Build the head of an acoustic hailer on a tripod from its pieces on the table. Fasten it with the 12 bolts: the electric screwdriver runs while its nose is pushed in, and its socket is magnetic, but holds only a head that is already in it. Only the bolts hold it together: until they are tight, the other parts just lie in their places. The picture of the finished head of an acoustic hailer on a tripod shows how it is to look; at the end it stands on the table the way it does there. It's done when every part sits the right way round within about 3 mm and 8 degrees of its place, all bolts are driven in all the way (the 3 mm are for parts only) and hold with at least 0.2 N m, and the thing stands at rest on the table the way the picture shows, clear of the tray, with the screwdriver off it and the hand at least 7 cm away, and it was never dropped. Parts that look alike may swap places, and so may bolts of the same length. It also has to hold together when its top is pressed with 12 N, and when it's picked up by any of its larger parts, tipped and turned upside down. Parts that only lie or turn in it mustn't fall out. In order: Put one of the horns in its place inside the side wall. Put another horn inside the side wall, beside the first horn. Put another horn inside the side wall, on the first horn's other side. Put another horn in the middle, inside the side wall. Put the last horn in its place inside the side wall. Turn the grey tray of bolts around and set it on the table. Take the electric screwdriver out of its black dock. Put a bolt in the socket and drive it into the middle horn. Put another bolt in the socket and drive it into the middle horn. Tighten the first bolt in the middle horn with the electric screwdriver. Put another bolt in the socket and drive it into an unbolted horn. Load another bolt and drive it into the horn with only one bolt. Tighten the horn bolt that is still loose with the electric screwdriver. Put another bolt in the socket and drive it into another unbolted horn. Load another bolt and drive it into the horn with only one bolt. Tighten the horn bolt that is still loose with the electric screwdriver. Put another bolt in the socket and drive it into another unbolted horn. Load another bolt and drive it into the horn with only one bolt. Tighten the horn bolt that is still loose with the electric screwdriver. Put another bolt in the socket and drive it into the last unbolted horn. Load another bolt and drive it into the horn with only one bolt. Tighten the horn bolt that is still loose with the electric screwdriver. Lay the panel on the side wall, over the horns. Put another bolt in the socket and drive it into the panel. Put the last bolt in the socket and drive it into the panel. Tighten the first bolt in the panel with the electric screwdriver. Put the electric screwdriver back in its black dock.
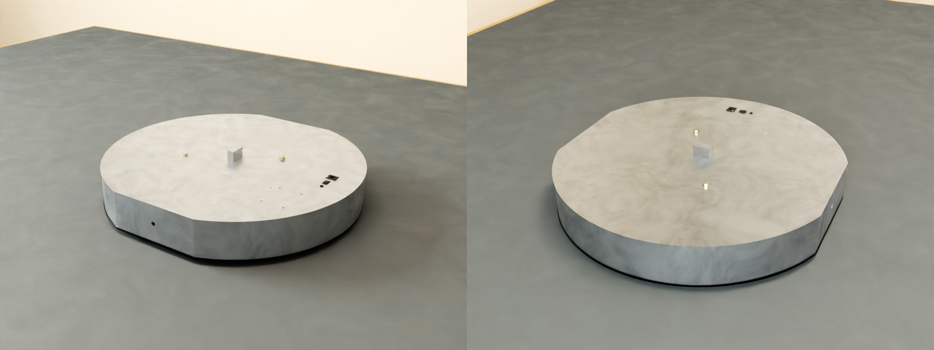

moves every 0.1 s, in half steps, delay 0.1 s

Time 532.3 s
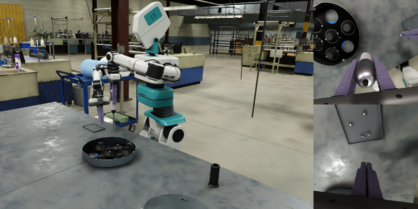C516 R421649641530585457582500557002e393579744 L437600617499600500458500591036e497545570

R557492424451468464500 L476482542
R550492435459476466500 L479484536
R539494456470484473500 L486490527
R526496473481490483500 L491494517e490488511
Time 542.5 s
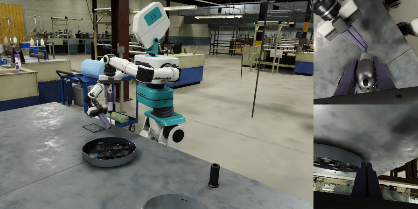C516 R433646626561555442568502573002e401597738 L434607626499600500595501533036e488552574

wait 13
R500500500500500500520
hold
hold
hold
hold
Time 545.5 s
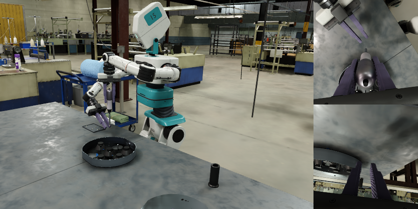C516 R427647633556564447568502573022e398592742 L433603619499600500595501533036e492551572

R445508572537502539500 L495494410
R440508582543502544503 L496498403
R434508588545502548500 L495498401
R431510588546504547492 L496496400e531496489
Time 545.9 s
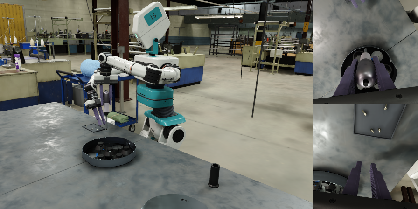C516 R414649650530590469569502573025e393577745 L432602598499600500595501533036e500552568

R434514588545504545500e490442480 L498496399
R440520582541504541485 L497496397
R449526567534504533500 L496500400
R464532549525504522500 L496502403
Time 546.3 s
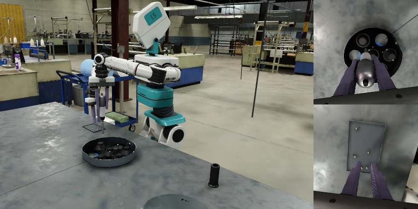C516 R401654668500600498571501570009e391568741 L431602575500600500595500533036e504551567

R480532528515502514500 L494502404
R490528515509500507500 L496510411
R496520505504500502500 L497526428
R498514501 L495540449
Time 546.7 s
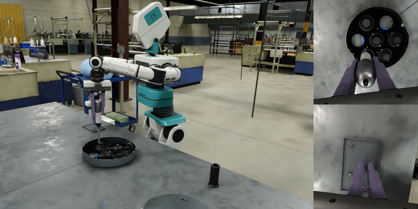C516 R398660672494600506572501570009e392569739 L430607554500600499594500533036e503553567

L496548470
L497548488
L500536496
L500522500
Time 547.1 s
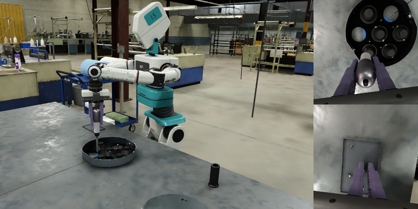C516 R398661672494600506571501570009e392570739 L430616551500600499595501532036e503557567

L499508503
hold
hold
hold
hold
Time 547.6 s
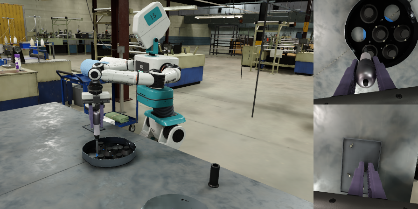C516 R398661672494600505572501570009e392570739 L430617552500600499595501533036e503557567

L500498500
hold
hold
hold
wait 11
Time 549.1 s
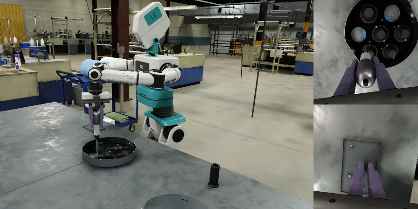C516 R398661672494600505572501570009e392570739 L430617552500600499595501533036e503557567

hold
hold
hold
hold
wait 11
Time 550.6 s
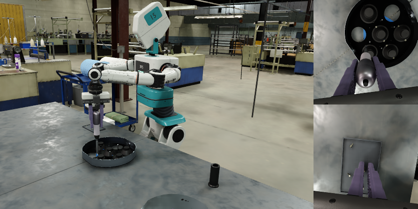C516 R398661672494600505572501570009e392570739 L430617552500600499595501533036e503557567

hold
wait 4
L498500501
R500504500 L498510504
R500506500 L498520508
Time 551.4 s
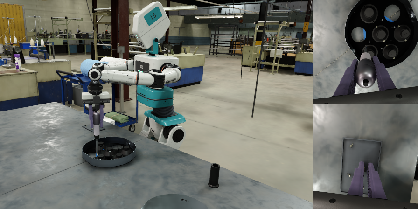C516 R398661672494600505572501570009e392570739 L429618552500600499595501533036e503558567

R500510500 L499524505
R498512501 L501520502
R498512501 L501514502
R500508500 L501506502
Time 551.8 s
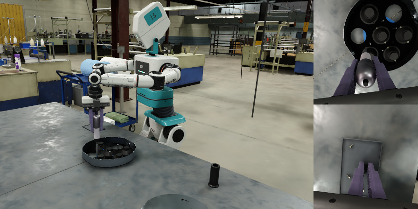C516 R398664672494600506572501570009e392571738 L429623553500600499595501532036e503560566

R500504500 L500502500
L500502500
L499502503
L499502503
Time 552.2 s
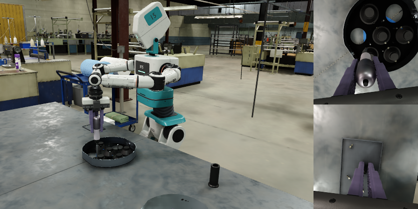C516 R398664672494600505572501570009e392571738 L429624553500600499595501533036e503560566

hold
hold
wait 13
L499498498
hold
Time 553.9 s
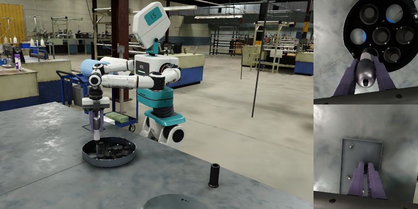C516 R398664672494600505572501570009e392571738 L429624553500600499595501532036e503560567

L497500499
L497502499
L500504500
hold
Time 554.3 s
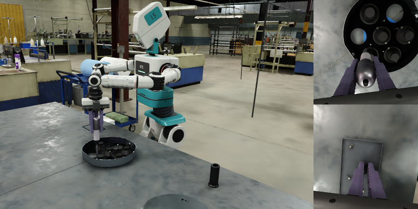C516 R398664672494600505572501570009e392571738 L429625553500600499595501532036e503561567

hold
L500502500
hold
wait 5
L501502502
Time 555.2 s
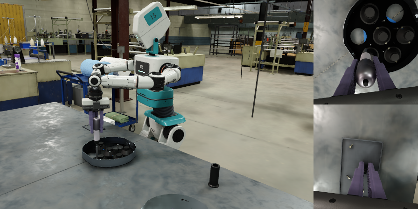C516 R398664672494600505572501570009e392571738 L429625553500600499595501532036e503561567

L505502504
L506502506
L506500506
L502500503
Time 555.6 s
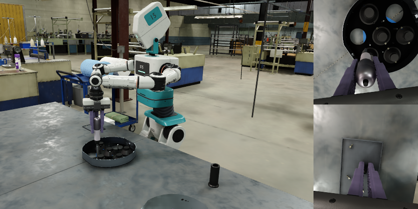C516 R398664672494600505572501570009e392571738 L430625554499600498595502532036e504561566

L497500499
L496500498
hold
hold
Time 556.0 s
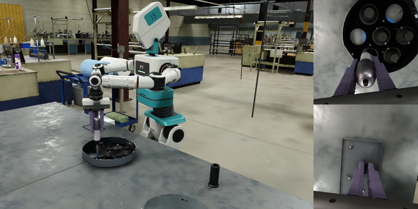C516 R398664672494600505572501570009e392571738 L429625553500600499595501532036e503561566

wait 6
L500502500
L500504500
L499508498
L499510498
hold
